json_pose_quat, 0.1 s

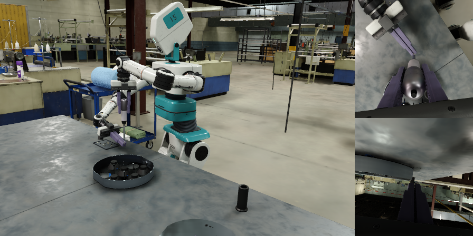R 419 86 834, -27 91 -31, -96 -29 0, 2. L 415 97 1024, 1 0 -100, -98 20 -1, 36. Base. Camera 932 1531 1409, -49 -83 -27, -86 50 3
{"right": {"position": [0.419, 0.086, 0.834], "rotation": [0.349, -0.650, 0.484, 0.470], "gripper": 0.002}, "left": {"position": [0.415, 0.097, 1.024], "rotation": [0.002, -0.632, 0.775, -0.004], "gripper": 0.036}, "base": [0.000, 0.000, 0.000]}

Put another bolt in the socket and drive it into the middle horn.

{"right": {"position": [0.418, 0.085, 0.834], "gripper": 0.000}, "left": {"position": [0.414, 0.098, 1.010], "gripper": 0.000}}
